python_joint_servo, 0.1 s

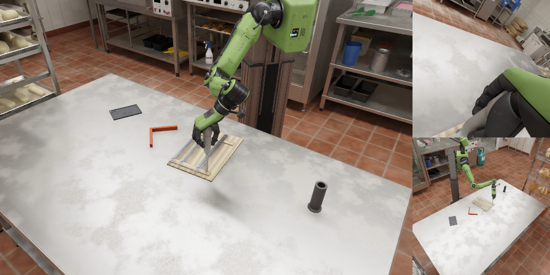R joints 23 42 89 -111 78, 467 -528 161, -3 -2 -100, -9 -100 2, 22, tips 16 20 124, 23 57 125, 6 57 125, -11 43 56. Torso joints 702. Base. Camera 1328 -779 845, -77 23 -59, 28 96 0
arm.servo_j([0.406, 0.731, 1.559, -1.943, 1.360])
arm.gripper.move(0.022)
arm.move_thumb(0.016, 0.020, 0.124)
arm.move_index(0.023, 0.057, 0.125)
arm.move_middle(0.006, 0.057, 0.125)
arm.move_ring(-0.011, 0.043, 0.056)
torso.move(0.702)
base.move(0.000, 0.000, 0.000)

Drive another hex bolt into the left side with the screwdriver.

arm.servo_j([0.409, 0.733, 1.558, -1.952, 1.366])
arm.gripper.move(0.007)
arm.move_thumb(0.017, 0.039, 0.120)
arm.move_index(0.021, 0.048, 0.121)
arm.move_middle(0.006, 0.049, 0.120)
arm.move_ring(-0.010, 0.043, 0.056)
